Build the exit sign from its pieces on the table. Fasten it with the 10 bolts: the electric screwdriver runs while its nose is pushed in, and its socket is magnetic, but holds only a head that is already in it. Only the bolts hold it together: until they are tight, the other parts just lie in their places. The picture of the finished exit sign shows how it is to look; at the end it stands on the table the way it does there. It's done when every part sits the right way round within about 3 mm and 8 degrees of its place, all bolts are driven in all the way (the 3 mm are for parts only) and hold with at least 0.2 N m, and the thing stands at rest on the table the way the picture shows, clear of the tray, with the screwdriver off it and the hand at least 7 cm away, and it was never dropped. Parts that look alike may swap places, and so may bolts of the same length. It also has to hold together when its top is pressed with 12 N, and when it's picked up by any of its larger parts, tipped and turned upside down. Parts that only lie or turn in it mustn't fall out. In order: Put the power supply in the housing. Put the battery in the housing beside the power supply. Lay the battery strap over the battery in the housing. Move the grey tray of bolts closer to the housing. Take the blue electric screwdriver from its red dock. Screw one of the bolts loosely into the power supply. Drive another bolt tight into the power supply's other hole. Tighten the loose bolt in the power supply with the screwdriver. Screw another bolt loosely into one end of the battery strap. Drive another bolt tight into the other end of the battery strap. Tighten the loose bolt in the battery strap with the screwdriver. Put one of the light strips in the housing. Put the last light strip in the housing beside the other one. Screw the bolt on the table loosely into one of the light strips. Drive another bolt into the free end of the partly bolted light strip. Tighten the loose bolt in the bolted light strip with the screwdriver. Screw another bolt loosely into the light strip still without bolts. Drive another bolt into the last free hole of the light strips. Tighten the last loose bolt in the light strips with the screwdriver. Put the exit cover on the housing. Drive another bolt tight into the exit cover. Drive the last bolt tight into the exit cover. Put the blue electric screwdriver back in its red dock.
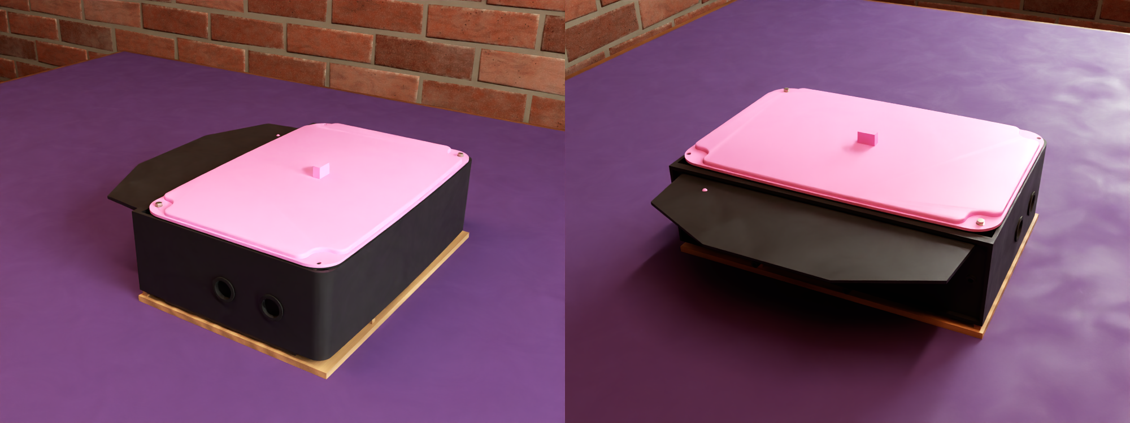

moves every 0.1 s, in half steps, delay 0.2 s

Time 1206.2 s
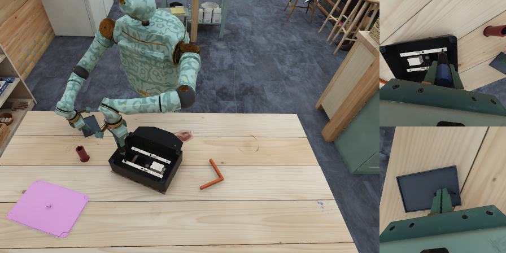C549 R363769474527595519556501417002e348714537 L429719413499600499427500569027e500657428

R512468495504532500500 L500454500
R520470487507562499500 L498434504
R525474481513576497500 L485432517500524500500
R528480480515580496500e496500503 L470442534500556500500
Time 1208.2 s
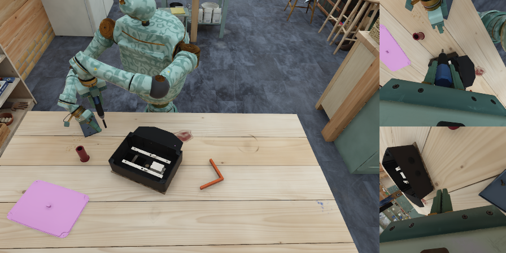C549 R390748455563573473444567549002e345713541 L402688444499600502580499560027e473650435

R527480482541560462500
R527480482542558460500
R527480482543556459500
R527480482542554456500
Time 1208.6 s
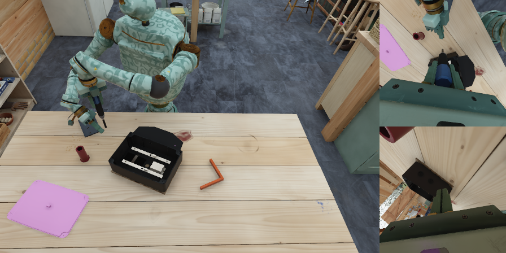C549 R396743450568563463500551586002e345714541 L402688444500600502580499560027e473650435

R527482482543552454500
R527482482544550455500e513512502
R521484484537540460500
R514488489528528469500
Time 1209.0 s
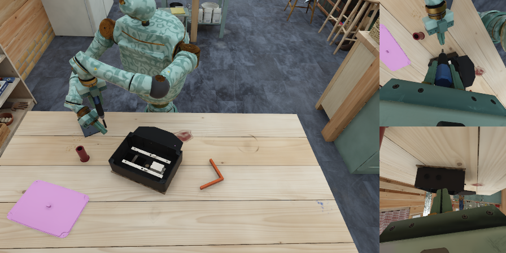C549 R401740446571554455542518589002e347716542 L402688444500600502580499560027e473650435

R509492495515516483500
hold
hold
R500500500500500500500
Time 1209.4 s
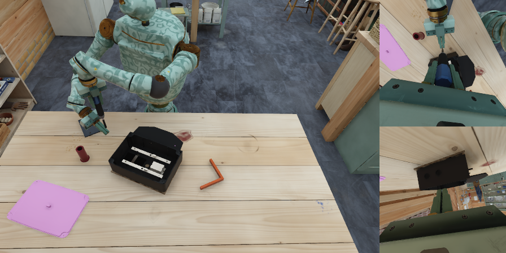C549 R403738444573549452555500583002e348717542 L402688444500600502580499560027e473650435

hold
hold
R501498503
hold
hold
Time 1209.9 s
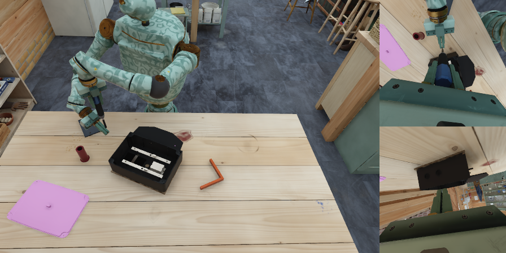C549 R403738444573549452555500583002e348717542 L402688444500600502580499560027e473650435

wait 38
L502502501
L501512503
L501522503
L500528500
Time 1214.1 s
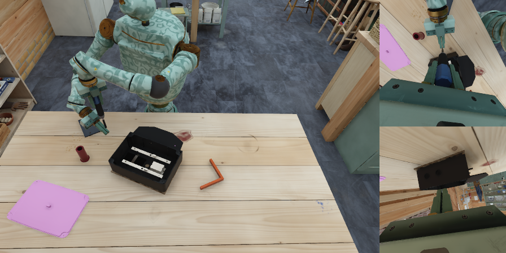C549 R403738444573549452555500583002e348717542 L403689444499600502580499560027e474651435

L500524500
L500516500
L502510501
L502504501
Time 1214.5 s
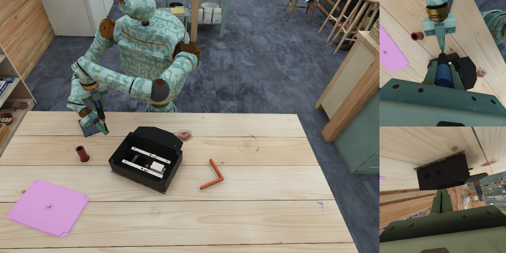C549 R403738444573549452555500583002e348717542 L402695444500600502580499560027e474656434

R500498500 L499502502499508502500
L499500502499524502500e496518500
L501498503500534500500
L499498502500536500500
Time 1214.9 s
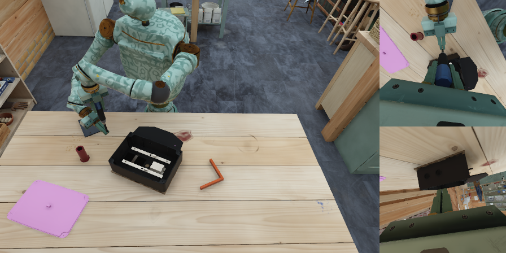C549 R403738444573549452555500583002e348717542 L402697444499600502585500553027e473658434

L501498503500536500500
L501498503500536500500
L501500503500536500500
L499500502500536500500
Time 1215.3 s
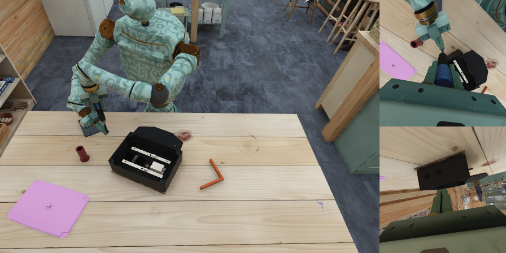C549 R403738444573549452555500583002e348717542 L402697444500600501596500528027e473661434

hold
L502500501502494501500
L502498501502482501500
R502496501 L502498501500488500500
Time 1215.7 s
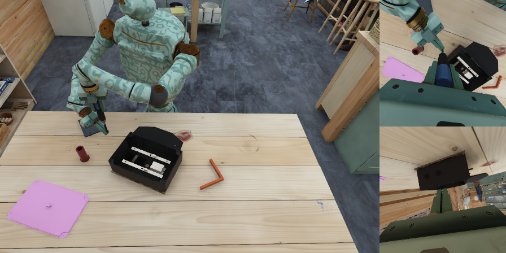C549 R403738444572549452555500583002e348717542 L402697444500600501599500513027e472662435

hold
L499500502
hold
hold
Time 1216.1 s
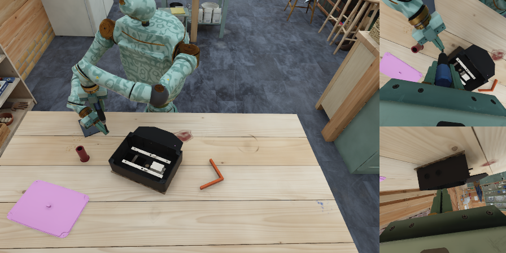C549 R403738444572549452555500583002e348717542 L402697444500600502598500520027e472661435

hold
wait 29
L501500503500492500500
L501498503500476500500
R500496500501500498490 L502498501501466503500e505498498
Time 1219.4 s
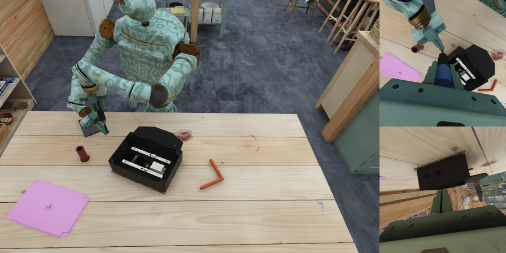C549 R403738444572549452555500583000e348717542 L402697444500600501597499523027e472661435

L502498501501464503500
L501500503500464500500
R501498503 L501500503500464500500
R501498503 L501500503502464501500
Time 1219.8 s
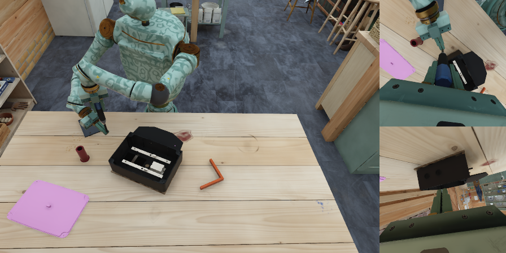C549 R403738444573549452555499583002e348716541 L402697444500600501586500551027e473659434

R502498501498500499504 L502500501502464501500
L502498501500464500500
L501498503500464500500
L501498503500464500500
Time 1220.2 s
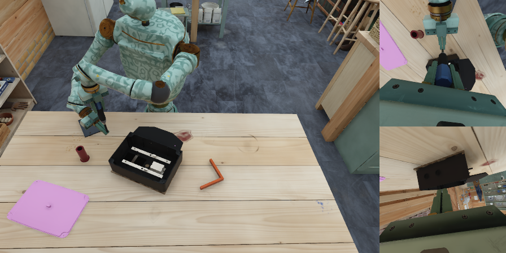C549 R403738444573549452555499583002e348717542 L402697443500600501571499570027e474655434

L502500501502464501500
L502498501502464501500
L502498501500464500500
L501498503500480500500
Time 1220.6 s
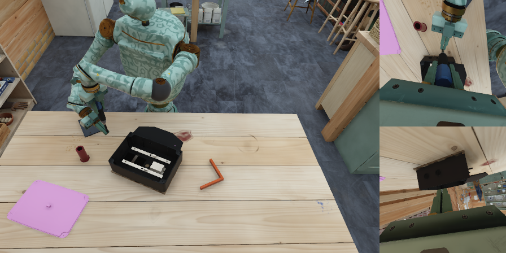C549 R403738444573548452555500583002e348717542 L403697443499600501546499589027e475652434

L499496502500506500500e498510499
R500498500499500502490 L500496500500518500500
L500498500500512500500
hold
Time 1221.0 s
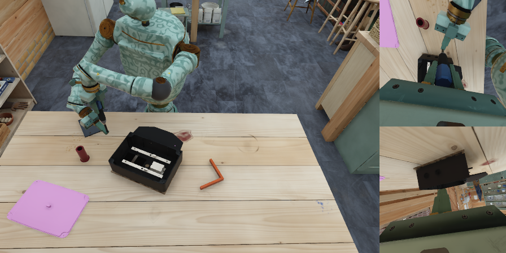C549 R403738444573549452555500583000e348717542 L403697443499600501547500588027e475653434

hold
hold
hold
R501500503500500500504
hold
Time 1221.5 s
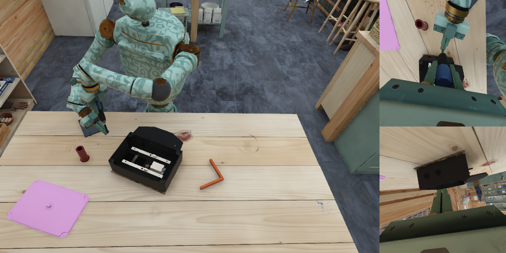C549 R403738444573549452555500583002e348717541 L403697443499600501549500587027e475653434

hold
R500498500
hold
hold
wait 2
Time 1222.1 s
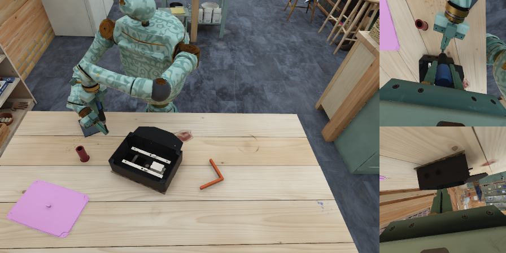C549 R403738444573549452555500583002e348717541 L403697443499600501548500587027e475653434

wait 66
R501498503500500500514
R502500501500500500507
hold
hold
hold
L501492503
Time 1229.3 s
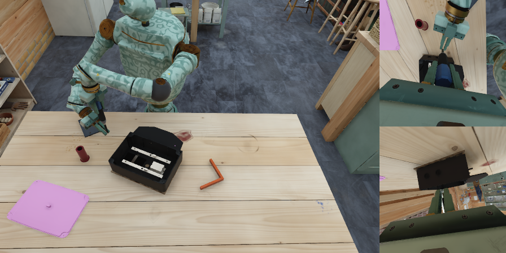C549 R403738444573549452555500583008e348717541 L403697443499600501548500587027e475653434

L502482501
R493494505 L516480490500492500500
R482488514 L540488473500478500500
R468480524497498505500 L565500458500466500500
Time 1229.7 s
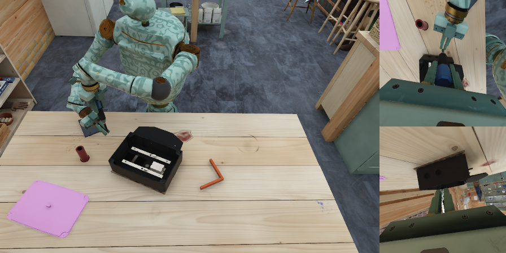C549 R402738445573549452555500583008e347717542 L405694441499600501544500590027e476651433

R450476538495492515505 L583510449500458500500
R433476550487482531500 L587516445500454500500
R423482558479470548500 L586520442500452500500
R416486561475460555500 L586520442501452498500
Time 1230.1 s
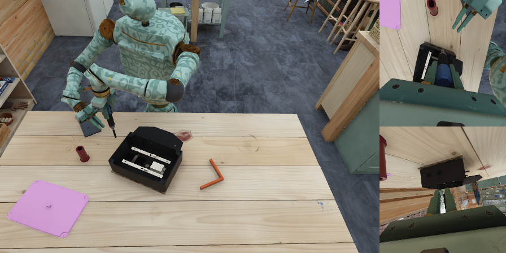C549 R392733452569555454549511586013e339711549 L420697431498600500518500598027e494651429

R415488563476454557500e464452536 L589520441501452498500
R415488565479450556500 L592520440498452499500e583516503
R415488565482448554504 L593520443498452499500
R414488567485446553500 L592522440500452500500
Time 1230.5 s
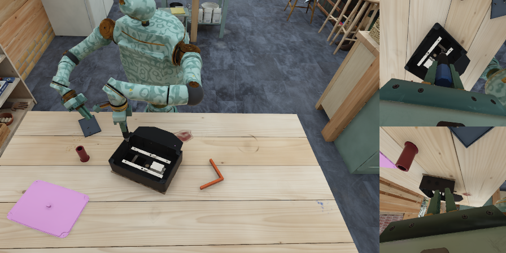C549 R371730468553577464502542591013e331700557 L442703416499600500476500597027e512653428

R413490564489444550506 L587520440500452500500
R413490564494440548500 L587520440500452500500
R414488567497438547500 L589518441500452500500
R415488568498436544500 L578516451498458499500
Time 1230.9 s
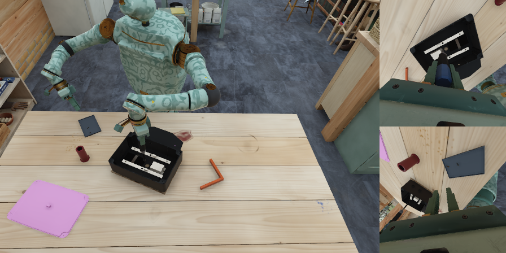C549 R353728483534591476449539577019e326690565 L462708402498600500443499582027e528656431

R412486566502436541504 L558510464498468499500
R410486565507434539500 L533504478500480500500
R410484565510432538500 L511500492
R422486555511442532500
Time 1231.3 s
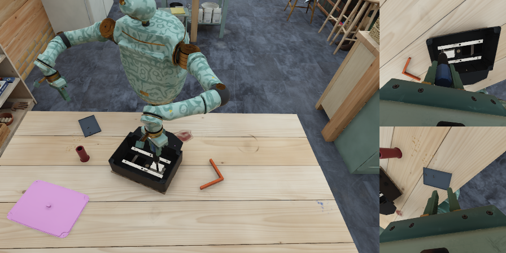C549 R336726495516598489414519547023e323681572 L473710395499600499427499568027e536657434

R440488544511456523500e501490516 L499496502
R464492529509472513500
R485498513505488507504
hold
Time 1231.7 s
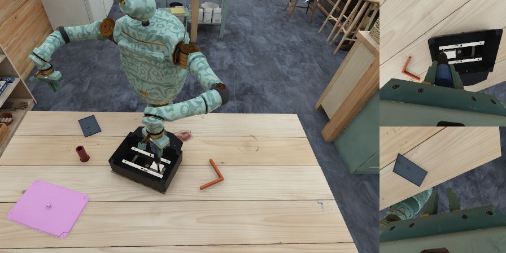C549 R323723505501600498401501516023e323678576 L473710395499600499427500568027e536657434

R500500500500500500497
R501498503
hold
hold
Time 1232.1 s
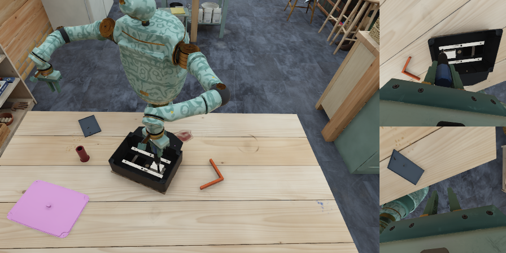C549 R322723505500600499401500515024e323678576 L473710395499600499427500568027e536657434

R500500500
hold
hold
hold
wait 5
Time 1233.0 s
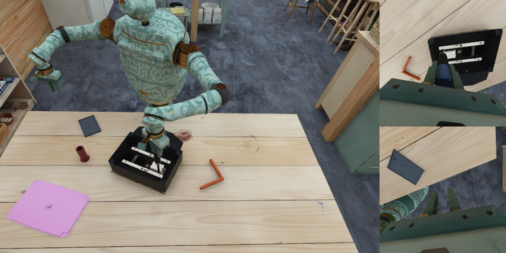C549 R322723505500600499401500515024e323678576 L473710395499600499427500568027e535657434

hold
hold
hold
hold
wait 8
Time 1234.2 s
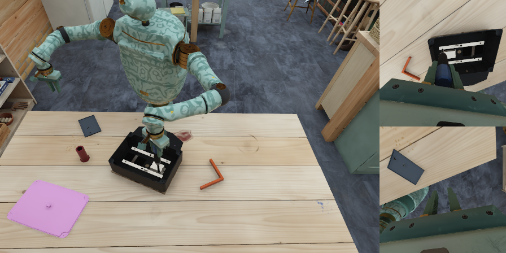C549 R322723505500600499401500515024e323678576 L473710395499600499427500568027e535657434

hold
hold
hold
hold
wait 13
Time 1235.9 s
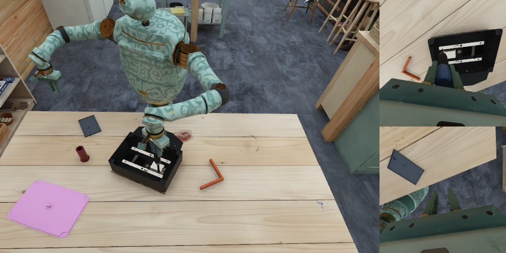C549 R322723505500600499401500515024e323678576 L473710395499600499427500568027e535657434

hold
hold
hold
hold
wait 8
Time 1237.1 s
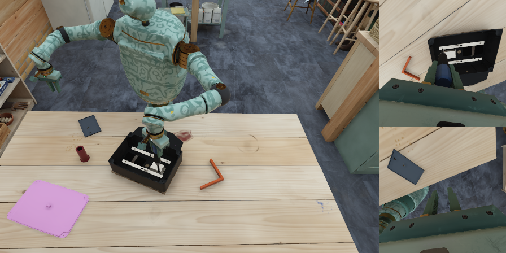C549 R322723505500600499401500515024e323678576 L473710395499600499427500568027e535657434

hold
hold
hold
hold
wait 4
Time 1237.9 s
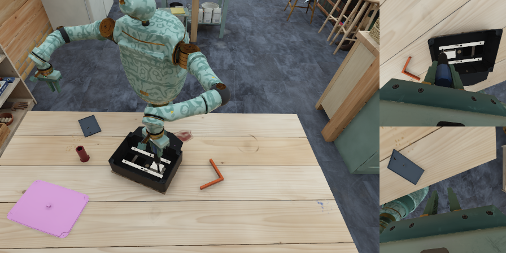C549 R322723505500600499401500515024e323678576 L473710395499600499427500568027e535657434

hold
hold
hold
hold
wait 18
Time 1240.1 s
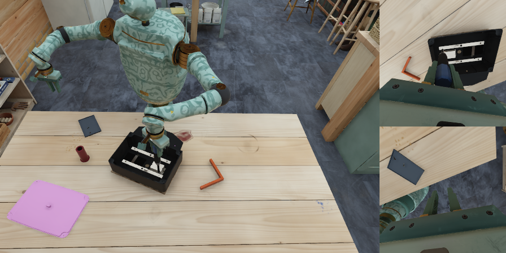C549 R322723505500600499401500515024e323678576 L473710395499600499427500568027e535657434

hold
hold
hold
hold
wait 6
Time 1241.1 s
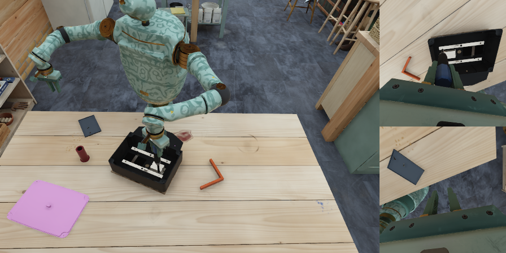C549 R322723505500600499401500515024e323678576 L473710395499600499427500568027e535657434

L502500501
L502510501
L502518501
L501520498
L500516500
L499512502
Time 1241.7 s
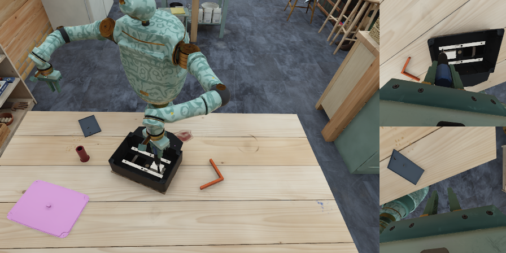C549 R322723505500600499401500515024e323678576 L473714395499600499427500568027e536659434

L501508503
hold
L500500500
hold
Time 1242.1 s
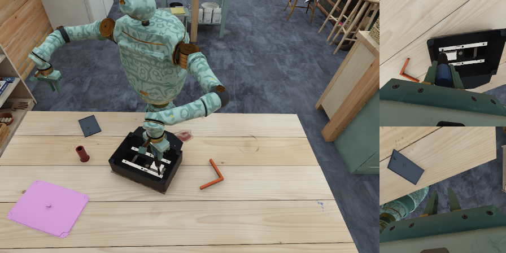C549 R322723505500600499401500515024e323678576 L473716395499600499427500568027e536660434

hold
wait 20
L499496502
L497496501
hold
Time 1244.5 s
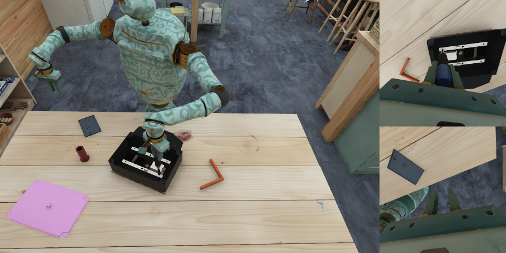C549 R322723505500600499401500515024e323678576 L473716395499600499427500568027e535660434

L499498502
L501500503
hold
hold
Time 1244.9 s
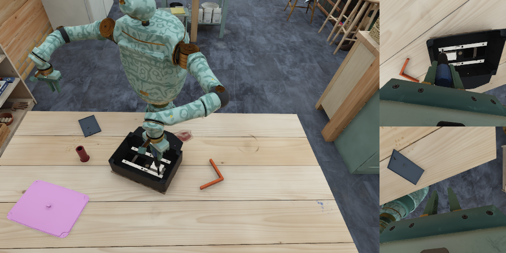C549 R322723505500600499401500515024e323678576 L473717395499600499427500568027e535660434

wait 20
L500500500
L500504500
L501504503
L501502503
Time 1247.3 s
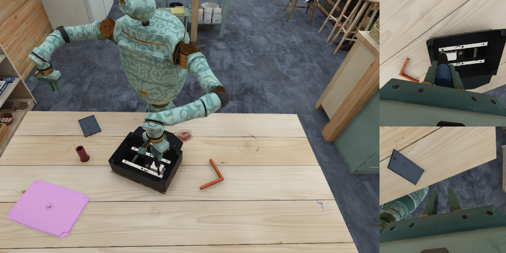C549 R322723505500600499401500515024e323678576 L473718395499600499427499568027e535661434

L501502503
L501502503
L500502504
L500502504
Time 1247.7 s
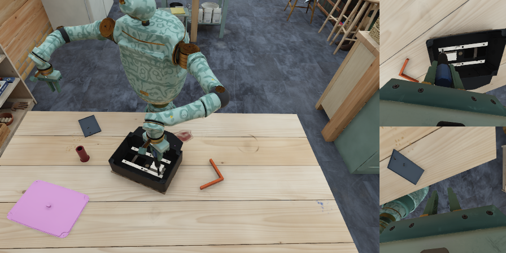C549 R322723506500600499401500515024e323678576 L473718395499600499427500568027e535661434

L502502505
hold
hold
hold
